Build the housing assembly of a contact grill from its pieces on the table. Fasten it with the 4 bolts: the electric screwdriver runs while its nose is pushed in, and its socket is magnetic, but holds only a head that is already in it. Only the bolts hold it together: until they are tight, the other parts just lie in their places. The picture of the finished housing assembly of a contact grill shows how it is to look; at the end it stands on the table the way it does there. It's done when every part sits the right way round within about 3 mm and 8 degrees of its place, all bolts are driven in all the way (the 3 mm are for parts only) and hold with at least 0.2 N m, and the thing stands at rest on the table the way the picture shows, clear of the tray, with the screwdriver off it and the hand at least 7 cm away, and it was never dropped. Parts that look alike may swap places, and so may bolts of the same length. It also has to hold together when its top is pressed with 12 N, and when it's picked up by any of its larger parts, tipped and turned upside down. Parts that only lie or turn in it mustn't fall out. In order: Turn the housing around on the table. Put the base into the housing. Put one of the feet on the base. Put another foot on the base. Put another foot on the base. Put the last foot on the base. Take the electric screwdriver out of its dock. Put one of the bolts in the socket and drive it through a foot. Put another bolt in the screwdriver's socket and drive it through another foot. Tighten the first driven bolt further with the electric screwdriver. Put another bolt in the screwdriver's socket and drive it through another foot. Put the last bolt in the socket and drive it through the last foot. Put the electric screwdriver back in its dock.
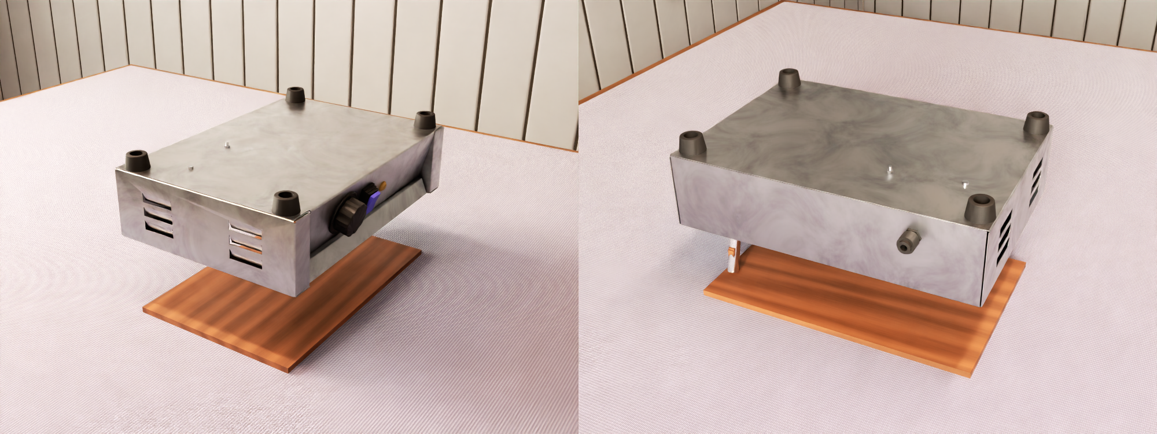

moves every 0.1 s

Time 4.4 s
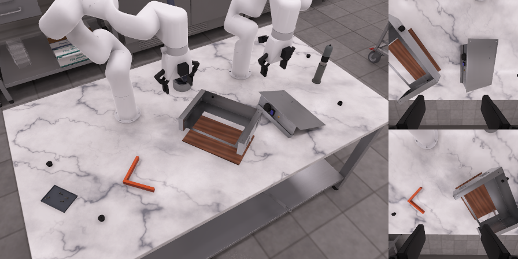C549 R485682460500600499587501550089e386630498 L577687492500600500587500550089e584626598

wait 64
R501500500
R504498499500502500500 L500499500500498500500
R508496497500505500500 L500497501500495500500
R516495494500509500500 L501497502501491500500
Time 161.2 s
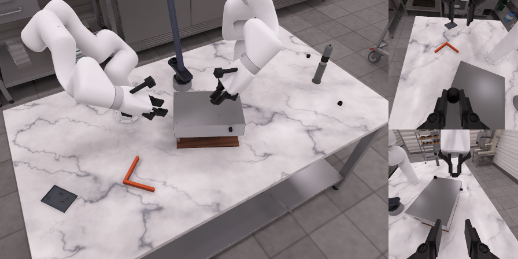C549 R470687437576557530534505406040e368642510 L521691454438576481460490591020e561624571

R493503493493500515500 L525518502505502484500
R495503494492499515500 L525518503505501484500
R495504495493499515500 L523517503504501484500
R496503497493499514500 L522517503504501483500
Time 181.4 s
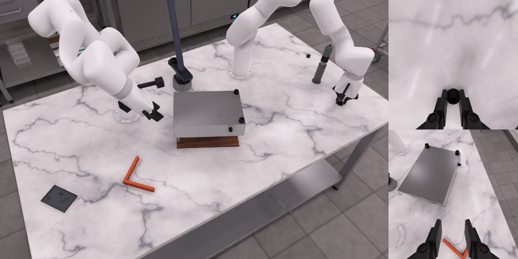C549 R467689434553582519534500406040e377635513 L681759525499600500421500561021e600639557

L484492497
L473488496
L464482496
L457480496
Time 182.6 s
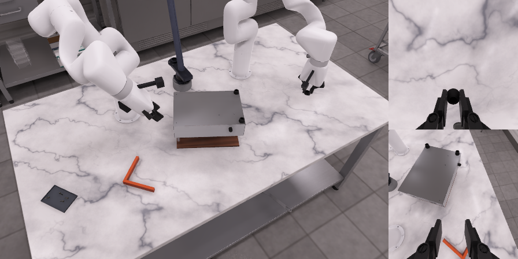C549 R467689434553582519534500406040e377635513 L629734518500600500421500561021e566622585

L454480495
L451480494
L451480494e486504529
L451481492
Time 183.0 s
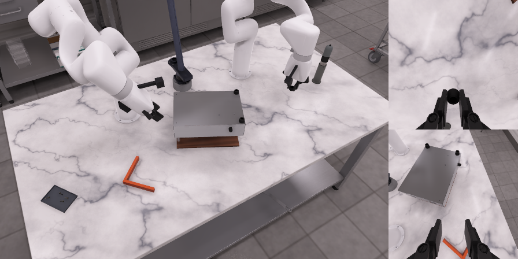C549 R467689434553582519534500406040e377635513 L609726515501600500420500561021e557623599

L450481492
L451482494
L450482494
L451483493
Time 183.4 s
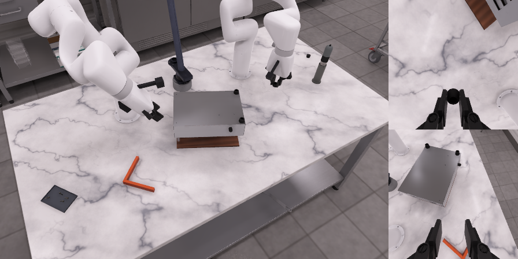C549 R467689434553582519534500406040e377635513 L588718512501600500420500561021e553626609

L452483492
L452483493
L452484494
L450486494
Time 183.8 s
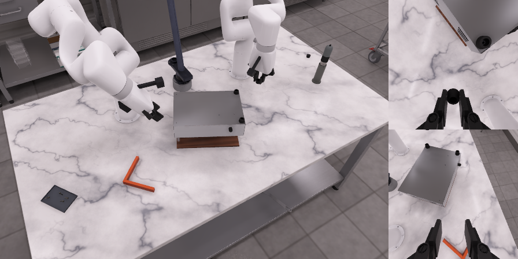C549 R467689434553582519534500406040e377635513 L567711509501600500420500561021e552628613

L449487494
L450488493
L450489492
L450490491
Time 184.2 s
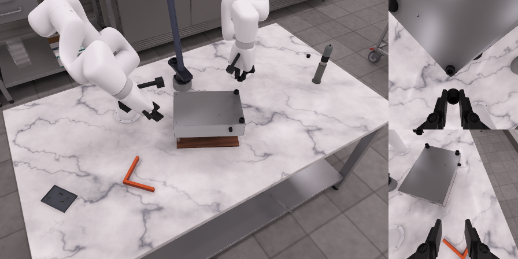C549 R467688434553582519534500406040e377635513 L548707507501600500420500561021e553627612

L451490492
L450490493
L450493495
L450495494
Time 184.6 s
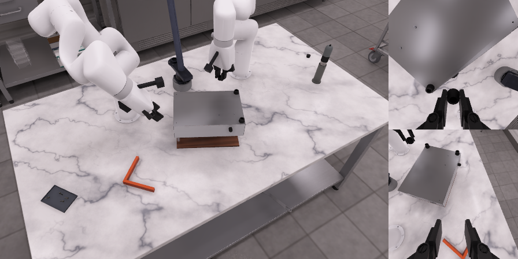C549 R467688434553582519534500406040e377635513 L524702503501600501420500561021e553625605

L450497493
L450500493
L450504494
L451508493
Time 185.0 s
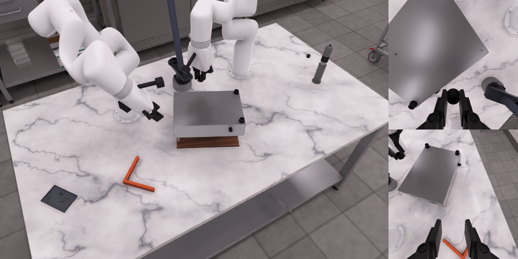C549 R467688434553582519534500406040e377635513 L505702500501600501421500561021e553623592

L455512493
L461515494
L467516496
L474516498
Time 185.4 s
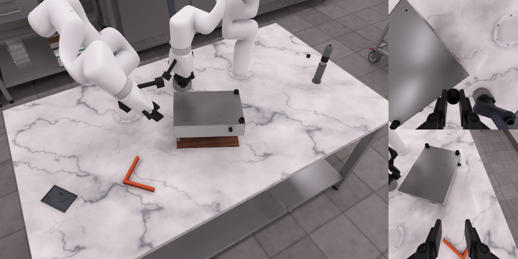C549 R467688434553582519534500406040e377635513 L485708497501600501421500561021e553623576

L483513499
L489509499
L495505499
hold
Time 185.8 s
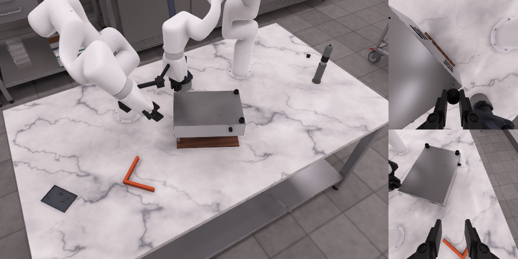C549 R467688434553582519534500406040e377635513 L480712497500600501421500561021e553624570

L500501500
hold
hold
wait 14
L499502500
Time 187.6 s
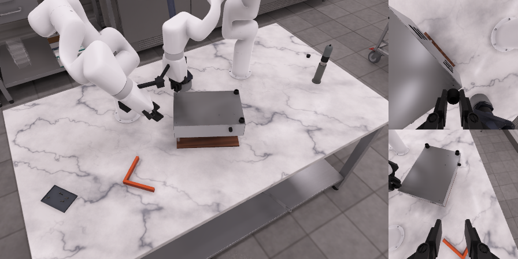C549 R467689434553582519534500406040e377635513 L480713497500600500421500561021e553624570

L499505499
L499506499
L500505499
L499505500
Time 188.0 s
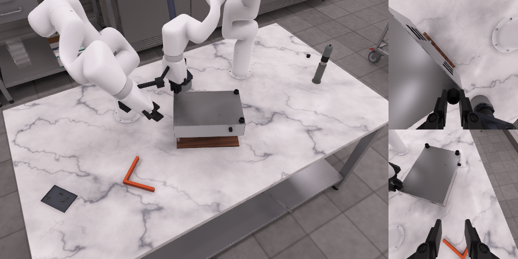C549 R467688434553582519534500406040e377635513 L479715496500600500421500561021e553625568

L499505500
L500504500
L500504499
L500505499
